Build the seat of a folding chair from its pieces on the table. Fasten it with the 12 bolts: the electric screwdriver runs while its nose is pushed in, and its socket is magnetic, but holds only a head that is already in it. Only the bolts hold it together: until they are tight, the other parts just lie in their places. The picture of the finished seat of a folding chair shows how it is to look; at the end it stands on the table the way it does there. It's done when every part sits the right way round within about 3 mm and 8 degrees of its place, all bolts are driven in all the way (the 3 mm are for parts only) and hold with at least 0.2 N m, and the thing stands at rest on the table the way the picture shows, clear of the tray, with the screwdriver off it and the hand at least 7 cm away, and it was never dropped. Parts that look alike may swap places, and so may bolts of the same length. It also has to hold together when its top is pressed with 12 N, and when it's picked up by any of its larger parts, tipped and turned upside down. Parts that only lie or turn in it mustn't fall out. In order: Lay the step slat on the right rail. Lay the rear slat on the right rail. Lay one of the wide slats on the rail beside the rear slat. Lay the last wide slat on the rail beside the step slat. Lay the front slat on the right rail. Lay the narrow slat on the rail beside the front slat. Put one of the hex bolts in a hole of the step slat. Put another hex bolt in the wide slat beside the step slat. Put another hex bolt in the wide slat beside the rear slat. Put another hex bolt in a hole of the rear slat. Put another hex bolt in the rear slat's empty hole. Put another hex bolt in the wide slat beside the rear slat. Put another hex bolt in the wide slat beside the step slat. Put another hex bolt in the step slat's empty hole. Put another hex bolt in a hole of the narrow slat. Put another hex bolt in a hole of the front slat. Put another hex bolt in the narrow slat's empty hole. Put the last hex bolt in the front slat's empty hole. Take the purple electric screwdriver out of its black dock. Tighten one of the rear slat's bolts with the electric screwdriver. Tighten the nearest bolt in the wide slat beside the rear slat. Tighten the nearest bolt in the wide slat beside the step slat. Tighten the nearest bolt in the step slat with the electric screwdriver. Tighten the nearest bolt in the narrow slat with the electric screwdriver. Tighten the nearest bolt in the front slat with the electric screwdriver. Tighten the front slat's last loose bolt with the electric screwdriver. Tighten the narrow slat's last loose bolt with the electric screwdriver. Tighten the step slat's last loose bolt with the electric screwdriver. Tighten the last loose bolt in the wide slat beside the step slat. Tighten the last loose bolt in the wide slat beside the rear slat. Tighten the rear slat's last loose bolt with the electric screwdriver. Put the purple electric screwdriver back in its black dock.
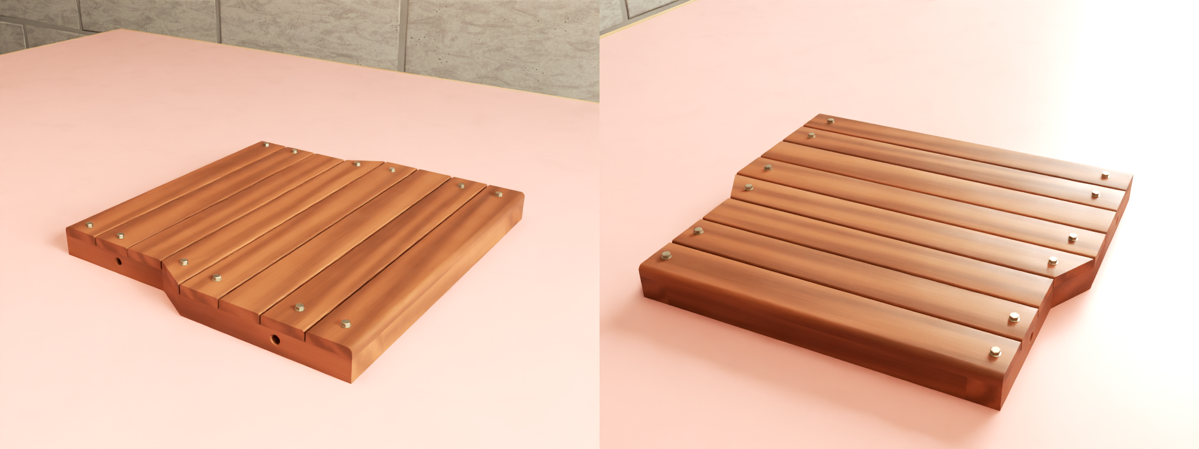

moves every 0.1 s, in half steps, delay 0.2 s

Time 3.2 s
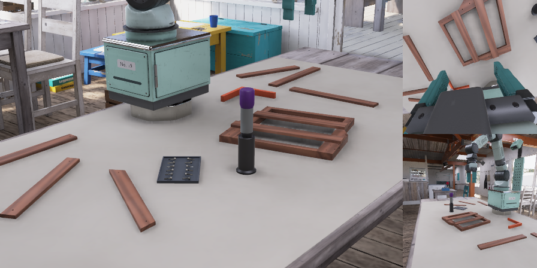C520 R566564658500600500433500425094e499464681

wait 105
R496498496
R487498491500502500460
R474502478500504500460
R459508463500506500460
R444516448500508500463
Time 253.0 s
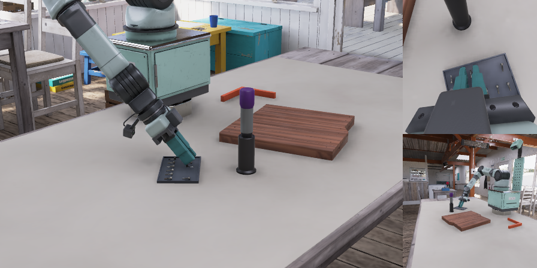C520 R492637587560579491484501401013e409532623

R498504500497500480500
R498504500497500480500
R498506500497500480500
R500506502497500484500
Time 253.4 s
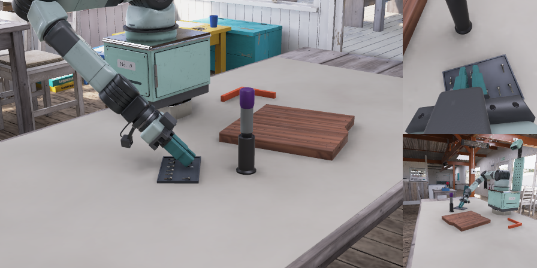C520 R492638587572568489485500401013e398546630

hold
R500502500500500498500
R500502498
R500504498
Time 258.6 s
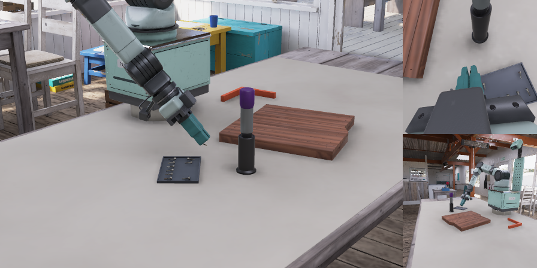C520 R503629600559579486478499402006e423515619

R536498556509508537500
R536498556509508537500
R534498556511508537500
R534500554511508537500
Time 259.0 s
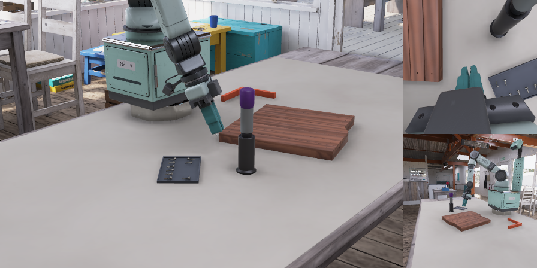C520 R510628612534593488472498404006e467495620

R534502554511506535500
R536502556511506535500
R534504558513508539500
R534506560515508543500e628532609
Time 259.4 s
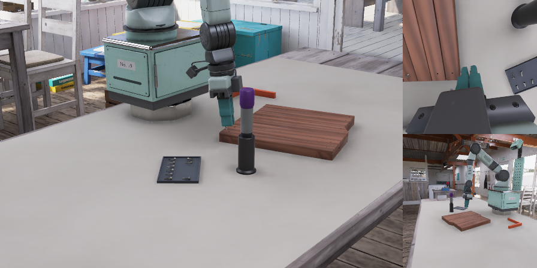C520 R516627622511599493468497405006e502489637

R532508558515508543500
R526512550513506537500
R517516535510504525500
R507516520
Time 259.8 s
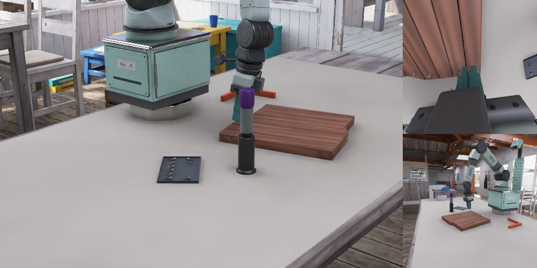C520 R524628635479598504463495407006e528494659

R503512508502500504500
R500506502
hold
hold
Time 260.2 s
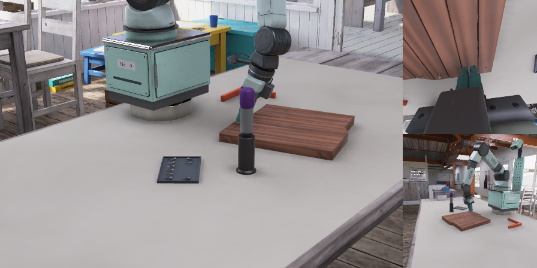C520 R526631640467594508461495408006e535500664

hold
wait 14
R498502500500502500500
R494502502
R492504505500502498500
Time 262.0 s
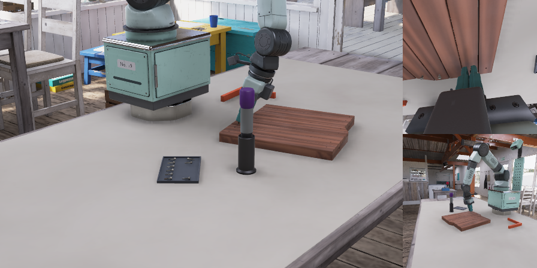C520 R526631640467594509462495408006e535500664

R492504505500502498500
R490504503
R490504503500502500500
R492504503
